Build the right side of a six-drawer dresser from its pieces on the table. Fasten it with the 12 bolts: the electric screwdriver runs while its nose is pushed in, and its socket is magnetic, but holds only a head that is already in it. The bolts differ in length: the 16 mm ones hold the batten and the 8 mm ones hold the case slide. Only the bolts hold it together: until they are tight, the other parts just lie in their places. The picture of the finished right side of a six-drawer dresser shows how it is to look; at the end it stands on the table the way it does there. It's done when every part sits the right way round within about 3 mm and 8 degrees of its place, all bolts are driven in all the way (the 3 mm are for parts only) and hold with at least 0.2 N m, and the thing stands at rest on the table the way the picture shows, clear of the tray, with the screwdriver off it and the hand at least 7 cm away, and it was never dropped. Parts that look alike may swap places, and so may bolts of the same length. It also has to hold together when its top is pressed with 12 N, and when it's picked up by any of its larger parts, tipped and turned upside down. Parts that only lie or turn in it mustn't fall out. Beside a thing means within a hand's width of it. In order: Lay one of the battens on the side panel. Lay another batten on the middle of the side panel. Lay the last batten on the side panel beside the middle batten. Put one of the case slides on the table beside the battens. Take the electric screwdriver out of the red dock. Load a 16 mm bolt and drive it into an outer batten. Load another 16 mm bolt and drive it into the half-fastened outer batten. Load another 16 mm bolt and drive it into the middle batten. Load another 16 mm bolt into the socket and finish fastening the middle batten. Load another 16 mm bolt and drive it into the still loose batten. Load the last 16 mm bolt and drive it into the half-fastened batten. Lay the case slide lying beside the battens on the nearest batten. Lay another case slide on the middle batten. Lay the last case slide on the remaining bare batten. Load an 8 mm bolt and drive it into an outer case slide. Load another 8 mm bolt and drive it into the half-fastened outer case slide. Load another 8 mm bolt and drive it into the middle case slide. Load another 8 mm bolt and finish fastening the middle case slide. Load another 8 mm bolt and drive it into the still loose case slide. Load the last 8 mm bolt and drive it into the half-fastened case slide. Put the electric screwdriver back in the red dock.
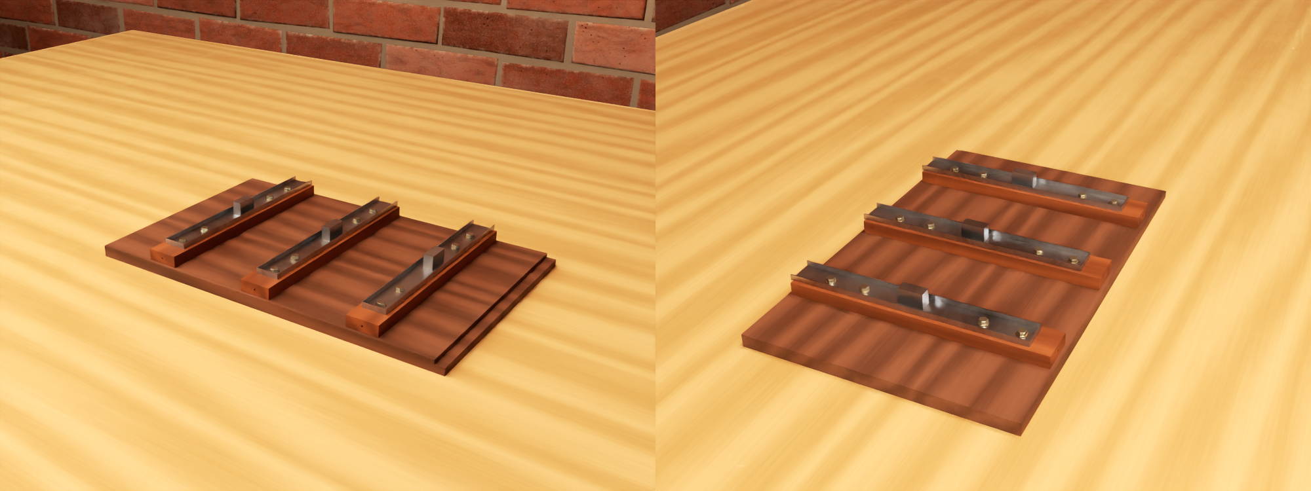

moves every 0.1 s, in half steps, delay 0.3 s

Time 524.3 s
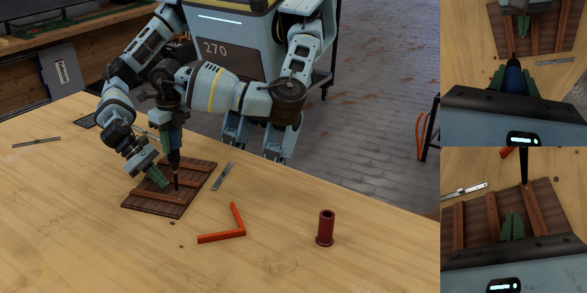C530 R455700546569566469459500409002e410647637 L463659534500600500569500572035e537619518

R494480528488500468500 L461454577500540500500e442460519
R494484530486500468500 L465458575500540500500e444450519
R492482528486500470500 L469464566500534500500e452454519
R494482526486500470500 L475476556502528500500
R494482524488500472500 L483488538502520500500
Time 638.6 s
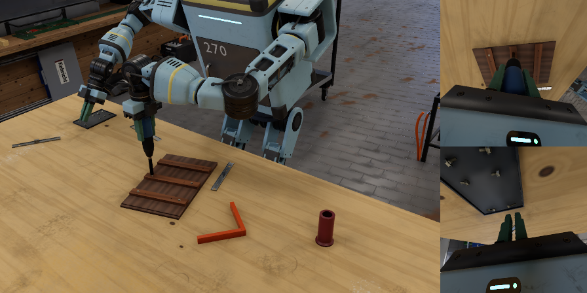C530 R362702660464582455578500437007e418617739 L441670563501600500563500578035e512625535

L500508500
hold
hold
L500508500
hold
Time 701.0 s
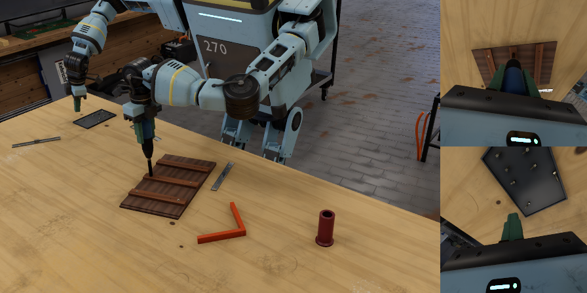C530 R352699677481597512546519413003e397598721 L441672562500600499563501578035e513626536

R506510486480542524500
R508508486478548526500
R508508486480546524500
R506508486482540520500
R502506492488528516500
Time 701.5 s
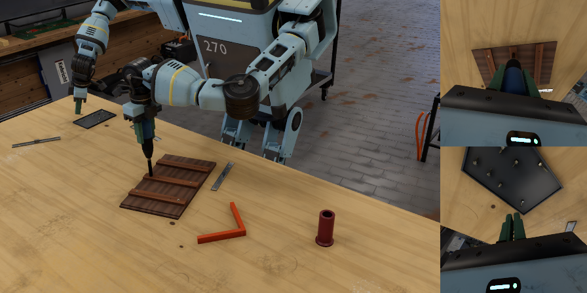C530 R353701675467594507515512402004e397596721 L441672562500600499563501578035e513626536

R502502494492518510500
hold
R500502500498504502500
R500502500
hold
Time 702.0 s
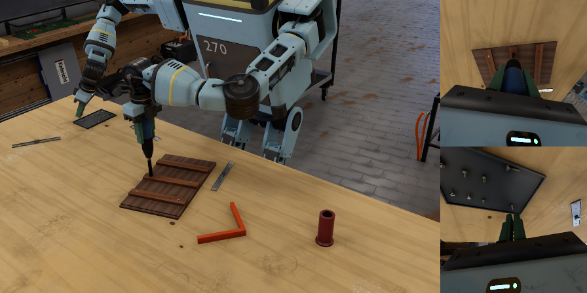C530 R354702672455589506486500401004e398601722 L441672562500600499563501578035e513626536

hold
hold
hold
hold
hold
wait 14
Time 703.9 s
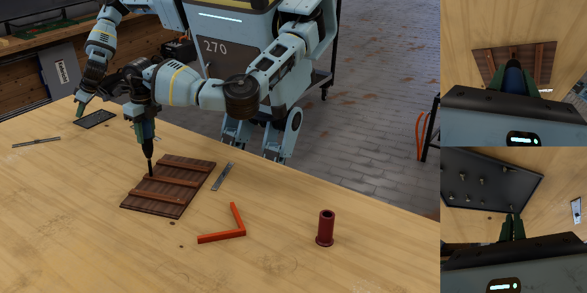C530 R354702672455589506485499401004e398602722 L441672562500600499563501578035e513626536

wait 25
R500500500500500500505
R500504500
R502508500502498500500
R500508500
R500506500
R500508500
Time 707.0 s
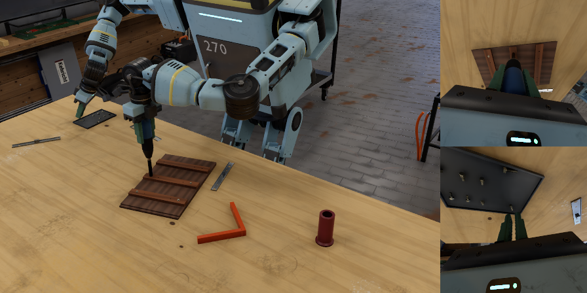C530 R355703672455589506486500401008e399603723 L441672562500600499563501578035e513626536

R502510500502500498500
R500508500
R500508500
R500506498
R500504498
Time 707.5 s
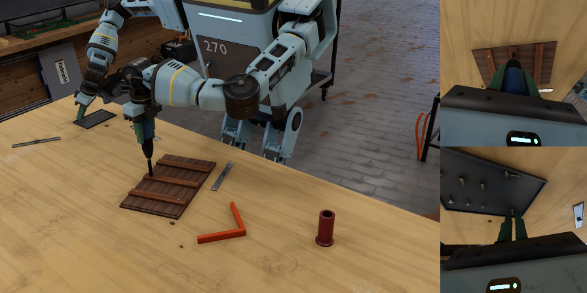C530 R355705672456589507486501401008e400607724 L441672562500600499563501578035e513626536

R500504500
R500504500
R500504500
R500504500
R500504500
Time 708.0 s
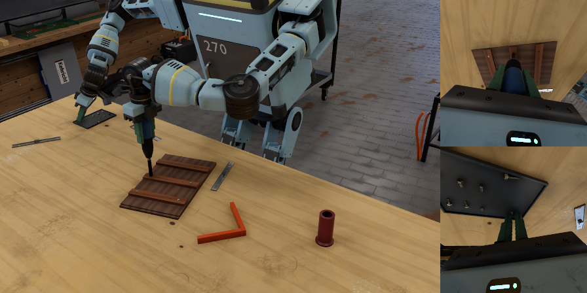C530 R355706672456589507486501401008e400609724 L441672562500600499563501578035e513626536

R500504500
R500500500 L500498500
hold
hold
L500500500
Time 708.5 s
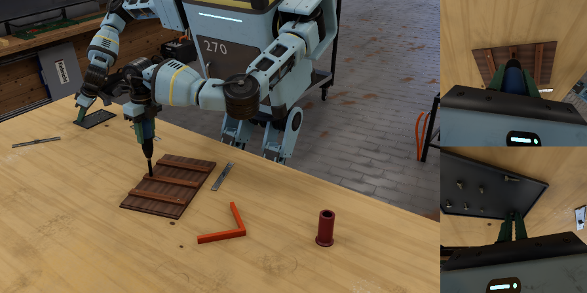C530 R355707672456589507486501401008e401610724 L441671562499600499563501578035e513626536

hold
hold
R498500500500500500492
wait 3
R500498500
R500492498
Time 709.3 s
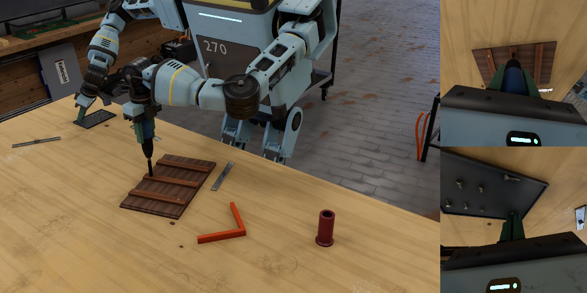C530 R355707672456589507486501401002e401609724 L441671562500600500563501578035e513626536

R500484498
R498476500
R498478500
R500488500
hold
hold
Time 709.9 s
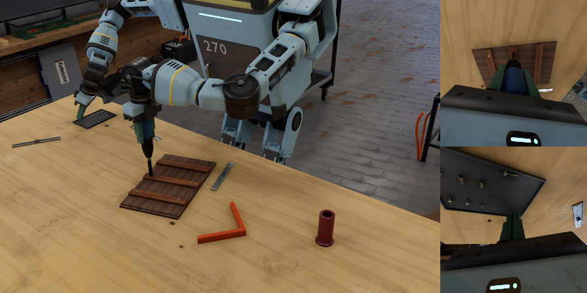C530 R354703672455589507486501401002e399603723 L441671562500600500563501578035e513626536

hold
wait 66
R502498498
R504492496498502500500
R514484488496502496500
R530478476492504492500
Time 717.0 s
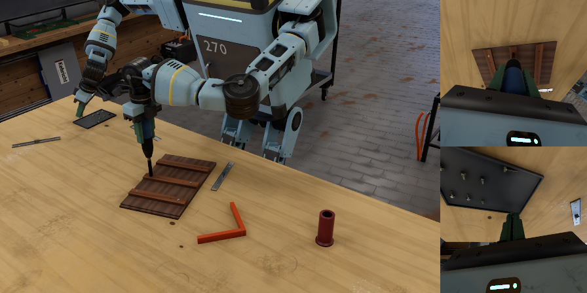C530 R354702672456589507486501401002e398602722 L441671562500600500563501578035e513626536

R547476463488506488500
R565476449484508482500
R575478441482510478500
R577482439482510476500
R579486437482510476500
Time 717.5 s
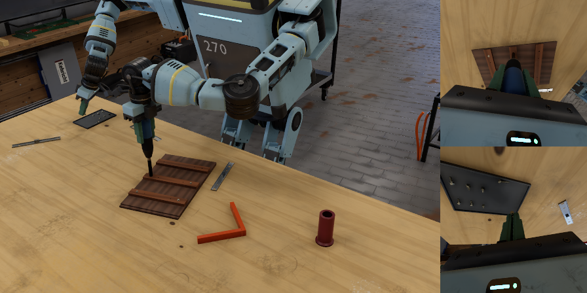C530 R361697666460592503483496402002e397596721 L441671562500600500563501578035e513626536

R581490437482512476500
R583492435482512476500
R583494435482512474500
R583494433482512474500
R583496433484512472500
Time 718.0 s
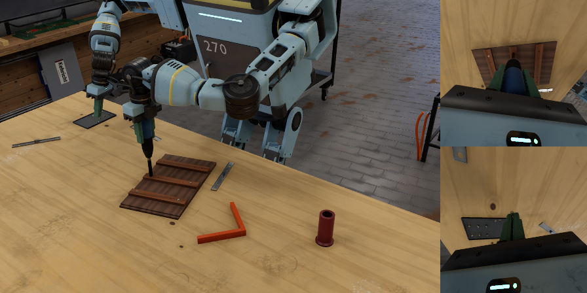C530 R384693648482598489470484406002e399605723 L441671562500600500563501578035e513626536

R583498435486510472500
R581502435486510472500
R581504435486512472500
R585506435488512472500
R583506437488510472500
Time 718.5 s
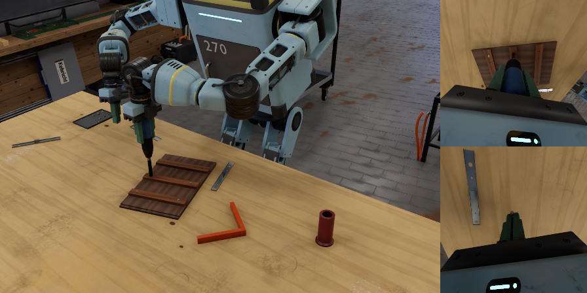C530 R406691629505597474455479413002e404630719 L441671562500600500563501578035e513626536

R581510437488510472500
R577512437490510472500
R573514439492510472500
R573516441492508470500
R577518441492508470500e549558461
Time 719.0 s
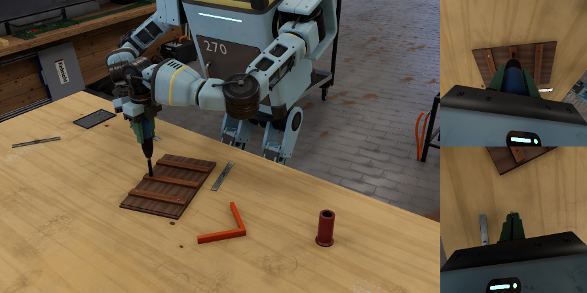C530 R429694611527589462441484421002e412650708 L441671562500600500563501578035e513626536

R575518443492508472500
R567522449494508476500
R553528461496506482500
R534530477498504488500
R518528488498502494500
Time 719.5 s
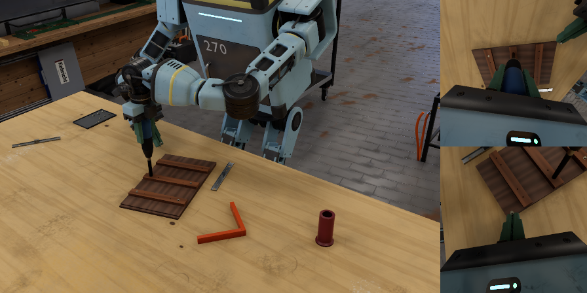C530 R448698595546576454432496427002e424664696 L441671562500600500563501578035e513626536

R506522496
R500516498
R498512500 L500498500
R498514500
L498496500
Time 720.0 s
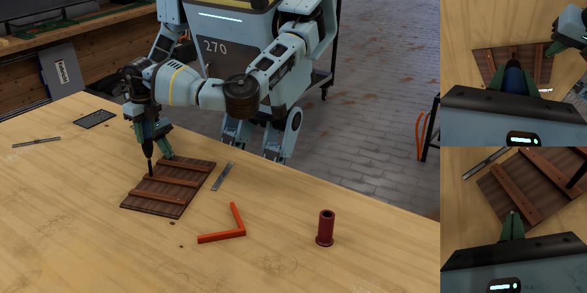C530 R455705590551571451430500428002e428667694 L441671562500600499563501578035e513626536

L498494500
L500492500
hold
hold
hold
